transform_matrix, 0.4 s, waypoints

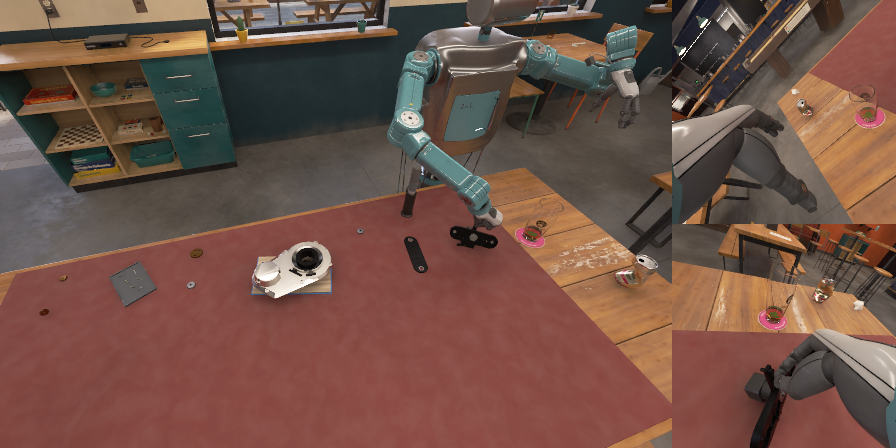R 529 -165 93, -37 7 -93, 55 82 -16, 0, tips 13 44 122, 18 52 124, 7 45 63. L 421 295 371, 0 0 -100, -100 0 0, 96, tips 15 12 123, 21 -106 124, 4 -106 125. Base. Camera 1108 -850 850, -67 20 -71, 28 96 1
right matrix: -0.747 0.551 -0.371 0.529 0.569 0.819 0.070 -0.165 0.343 -0.159 -0.926 0.093; gripper: 0.000; thumb: 0.013 0.044 0.122; index: 0.018 0.052 0.124; middle: 0.007 0.045 0.063
left matrix: 0.000 -1.000 0.002 0.421 -1.000 0.000 -0.003 0.295 0.003 -0.002 -1.000 0.371; gripper: 0.096; thumb: 0.015 0.012 0.123; index: 0.021 -0.106 0.124; middle: 0.004 -0.106 0.125
base: 0.000 0.000 0.000

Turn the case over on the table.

right matrix: -0.749 0.550 -0.369 0.529 0.567 0.820 0.072 -0.165 0.343 -0.156 -0.926 0.095; thumb: 0.016 0.046 0.122; index: 0.017 0.049 0.123; middle: 0.007 0.044 0.067
left matrix: 0.000 -1.000 0.003 0.421 -1.000 0.000 -0.004 0.294 0.004 -0.003 -1.000 0.371
